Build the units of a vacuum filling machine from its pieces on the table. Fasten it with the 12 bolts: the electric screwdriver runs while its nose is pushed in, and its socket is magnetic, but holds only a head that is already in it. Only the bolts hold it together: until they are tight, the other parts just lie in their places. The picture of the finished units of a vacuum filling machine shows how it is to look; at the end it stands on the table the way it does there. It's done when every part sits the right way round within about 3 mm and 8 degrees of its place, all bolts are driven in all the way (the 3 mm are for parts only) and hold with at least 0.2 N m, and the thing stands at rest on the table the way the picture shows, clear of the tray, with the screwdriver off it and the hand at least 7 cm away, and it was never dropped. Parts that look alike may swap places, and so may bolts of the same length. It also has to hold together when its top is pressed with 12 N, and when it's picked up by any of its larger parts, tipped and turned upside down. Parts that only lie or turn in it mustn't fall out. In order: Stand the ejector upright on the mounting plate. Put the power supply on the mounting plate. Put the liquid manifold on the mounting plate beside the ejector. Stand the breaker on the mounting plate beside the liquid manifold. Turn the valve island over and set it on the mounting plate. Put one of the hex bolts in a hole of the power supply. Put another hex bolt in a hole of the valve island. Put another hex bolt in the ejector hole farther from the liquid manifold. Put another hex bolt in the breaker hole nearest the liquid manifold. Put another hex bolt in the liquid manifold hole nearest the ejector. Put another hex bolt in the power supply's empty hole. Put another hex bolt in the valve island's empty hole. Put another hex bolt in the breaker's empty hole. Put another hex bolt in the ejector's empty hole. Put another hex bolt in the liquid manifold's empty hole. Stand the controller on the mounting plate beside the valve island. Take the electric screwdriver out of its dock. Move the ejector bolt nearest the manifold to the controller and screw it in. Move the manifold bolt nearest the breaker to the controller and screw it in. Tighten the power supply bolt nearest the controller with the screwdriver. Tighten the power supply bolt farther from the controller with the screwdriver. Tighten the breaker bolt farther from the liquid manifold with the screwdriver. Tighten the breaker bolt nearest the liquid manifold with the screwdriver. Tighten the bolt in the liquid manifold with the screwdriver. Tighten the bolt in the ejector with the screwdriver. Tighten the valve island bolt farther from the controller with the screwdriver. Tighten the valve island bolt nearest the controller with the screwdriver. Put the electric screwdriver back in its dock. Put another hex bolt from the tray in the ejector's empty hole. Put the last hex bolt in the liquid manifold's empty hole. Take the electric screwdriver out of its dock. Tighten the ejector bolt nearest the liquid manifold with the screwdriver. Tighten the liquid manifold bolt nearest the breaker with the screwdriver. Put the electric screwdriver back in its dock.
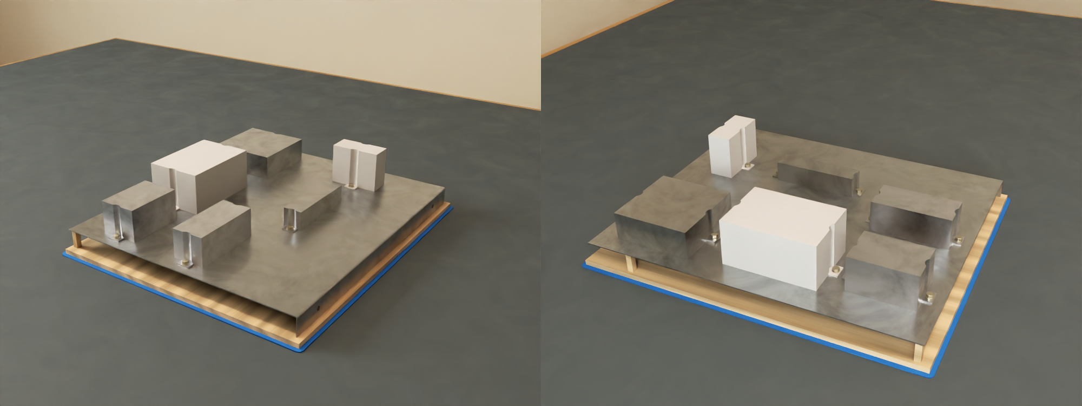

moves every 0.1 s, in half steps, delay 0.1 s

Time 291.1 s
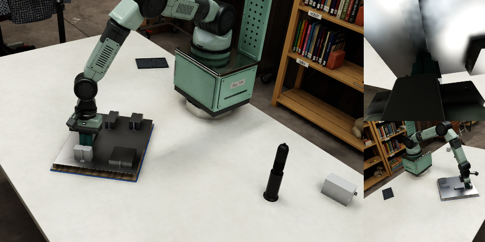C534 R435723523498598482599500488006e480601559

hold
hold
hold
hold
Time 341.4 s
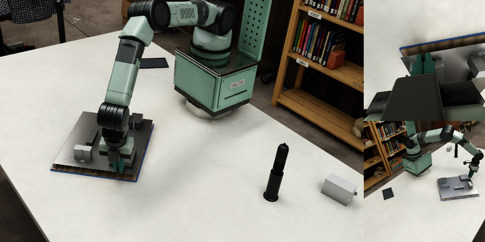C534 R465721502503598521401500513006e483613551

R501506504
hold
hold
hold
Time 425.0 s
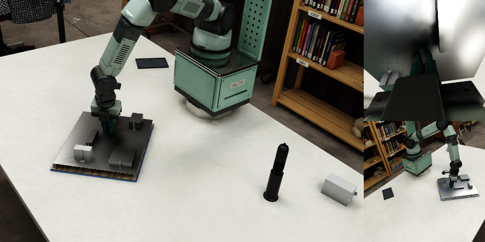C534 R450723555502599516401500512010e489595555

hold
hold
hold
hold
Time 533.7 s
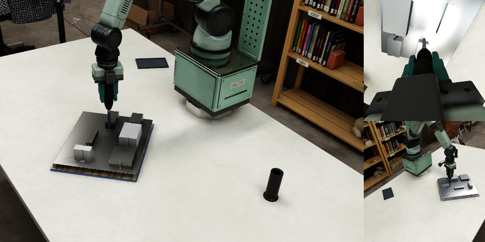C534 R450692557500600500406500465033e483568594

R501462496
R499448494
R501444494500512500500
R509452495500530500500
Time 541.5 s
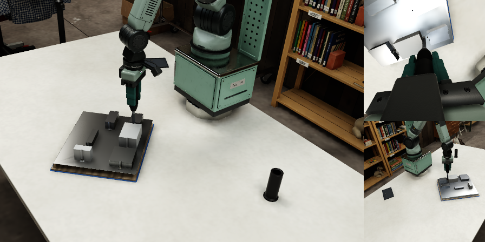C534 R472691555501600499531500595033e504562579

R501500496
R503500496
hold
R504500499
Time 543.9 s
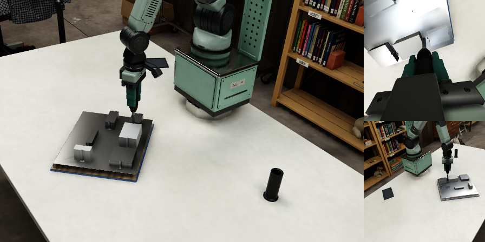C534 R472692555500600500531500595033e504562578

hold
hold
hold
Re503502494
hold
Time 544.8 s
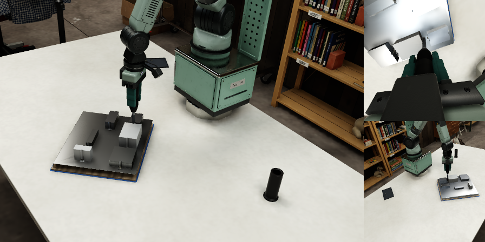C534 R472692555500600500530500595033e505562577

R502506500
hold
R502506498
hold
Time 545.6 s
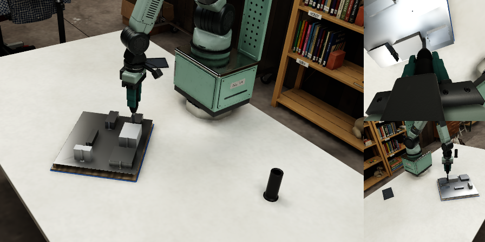C534 R472693555500600500530500595033e505563576

R502506498
hold
hold
R502506498
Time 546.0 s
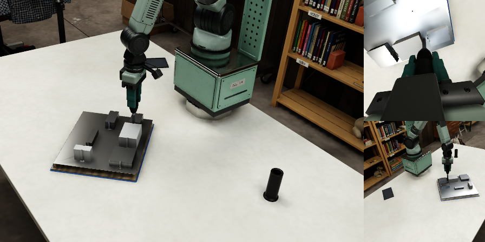C534 R472693555500600500530500595033e505563576

hold
R502506498
hold
R502506500
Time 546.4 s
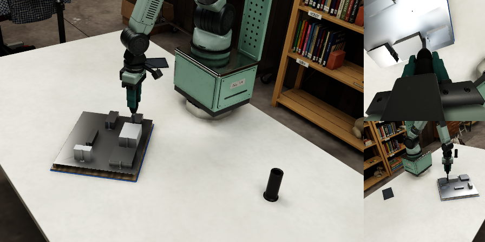C534 R472693555500600500530500595033e505563576

hold
R502506498
R502506498
hold
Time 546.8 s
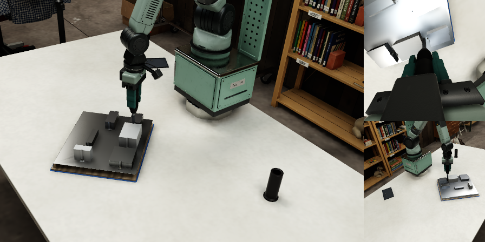C534 R472694555500600500530500595033e505563576

hold
R502508498
hold
hold
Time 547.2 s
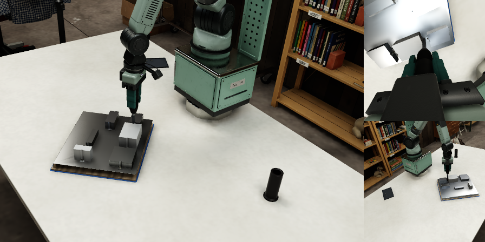C534 R472694555500600500530500595033e505563576

hold
hold
hold
hold
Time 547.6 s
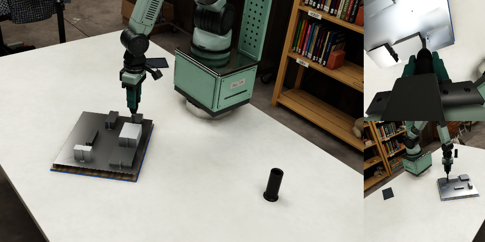C534 R472694555500600500530500595033e505563576

hold
hold
hold
R502508500
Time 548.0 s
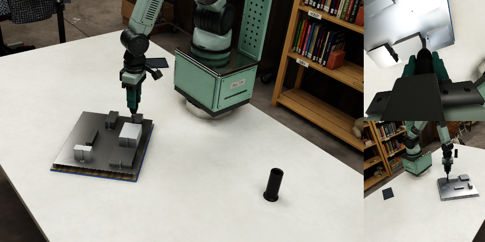C534 R472694555500600500530500595033e504563575

hold
hold
R502506498
hold
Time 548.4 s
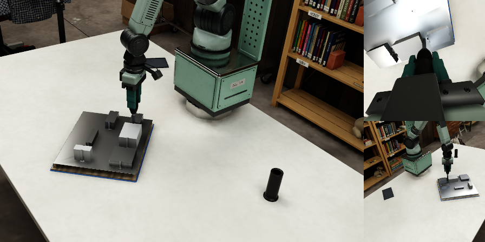C534 R472694555500600500530500595033e504563576

hold
hold
hold
hold
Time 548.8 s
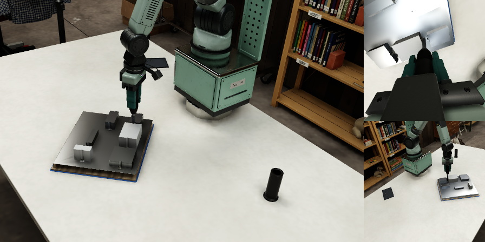C534 R472694555500600500530500595033e504563575

hold
hold
hold
hold
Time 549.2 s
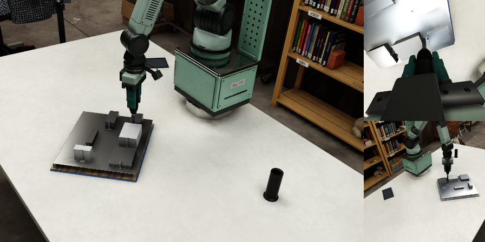C534 R472694555500600500530500595033e504563575

hold
hold
hold
hold
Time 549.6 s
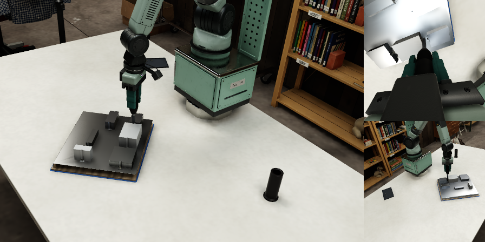C534 R472694555500600500530500595033e504563575

hold
hold
hold
hold
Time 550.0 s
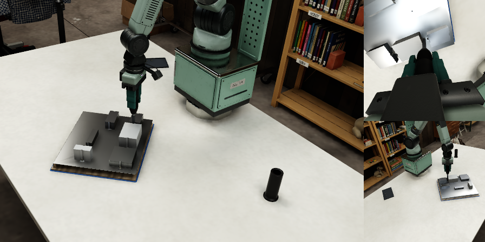C534 R472694555500600500530500595033e504563575

hold
hold
hold
hold
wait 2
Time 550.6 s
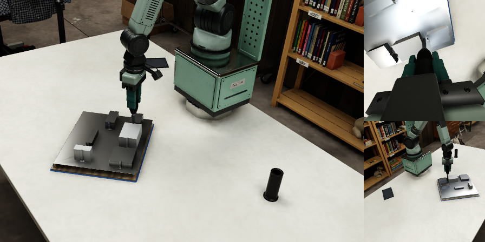C534 R472694555500600500530500595033e504563575

hold
hold
hold
hold
hold
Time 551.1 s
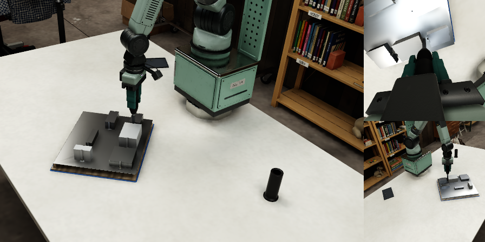C534 R472694555500600500530500595033e504563575

hold
hold
hold
hold
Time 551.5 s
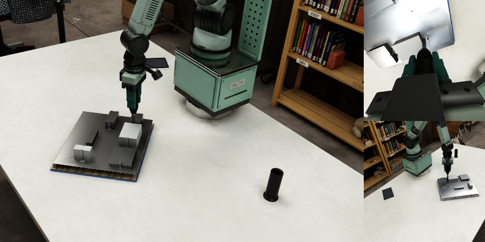C534 R472694555500600500530500595033e504563575

hold
hold
hold
hold
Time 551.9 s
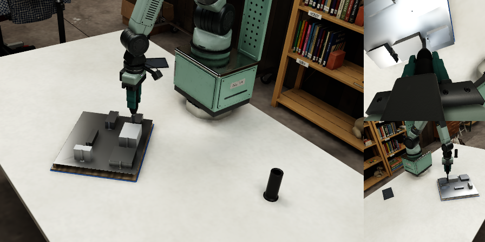C534 R472694555500600500530500595033e504563575

hold
hold
hold
hold
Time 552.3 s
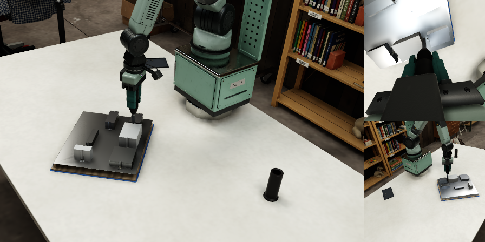C534 R472694555500600500530500595033e504563575

hold
hold
hold
hold
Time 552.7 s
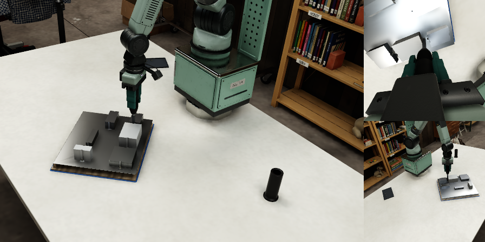C534 R472694555500600500530500595033e504563575

hold
hold
hold
R502498498
R502486498
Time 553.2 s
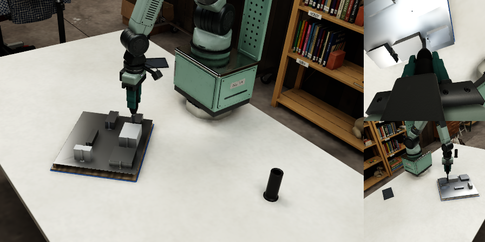C534 R472694555500600500530500595033e505563576

R502472500
R503456505
R497440504
R490432498498500500500
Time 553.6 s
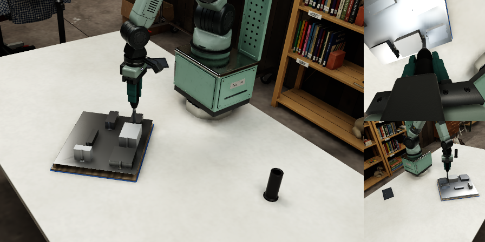C534 R472685555501600499531501595033e509558581

R471448479
R448480459
R434504446
R427510441
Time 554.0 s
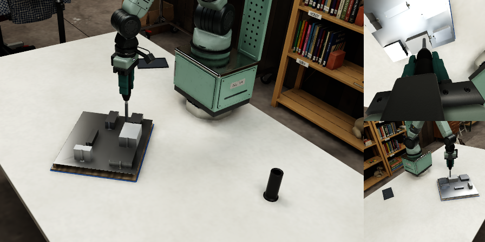C534 R462679548501600499530501595033e507560579

R425510440
R427510443
R429508443
R429508443
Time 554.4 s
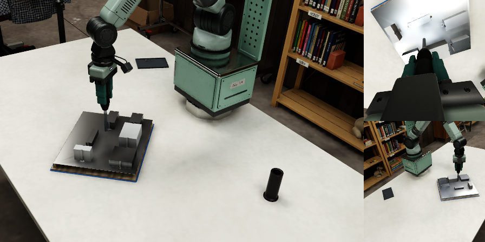C534 R446681535501600499530501595033e498570571

R439516453
R459528469
R478532484
R491532492
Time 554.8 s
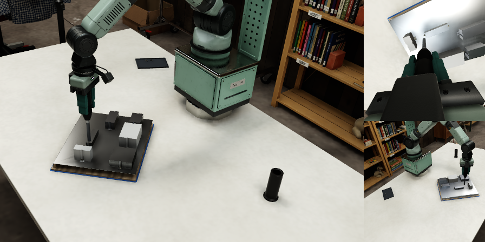C534 R436687528501600499531501595033e491580565

R498520498
hold
hold
hold
hold
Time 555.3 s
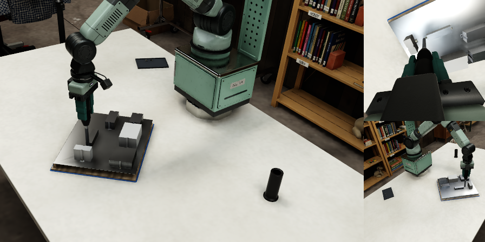C534 R436690528500600499531501595033e490582564

R500498500502500500500
hold
hold
hold
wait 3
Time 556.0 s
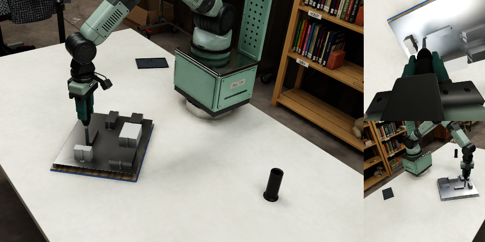C534 R436690528500600500531500595033e490582564

R501502504
R502504511
R501506508
R499506504
hold
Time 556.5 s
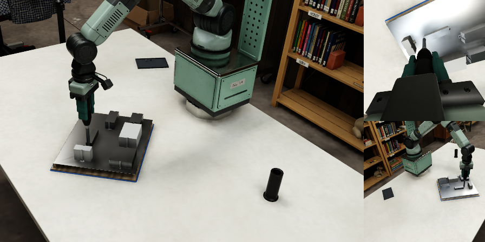C534 R436691529500600500530500595033e490582564

hold
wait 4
R500500500
R500502500500494500500
R498504500500480500500
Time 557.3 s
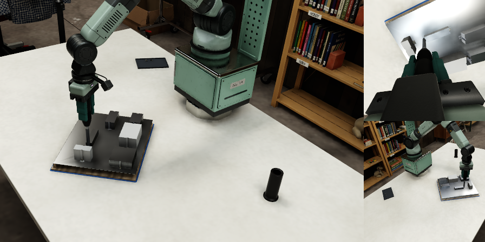C534 R436692529500600500529500596033e490582564

R496502499500468500500
R498504500500464500500
R500504498500464502500
R502500498500462502500
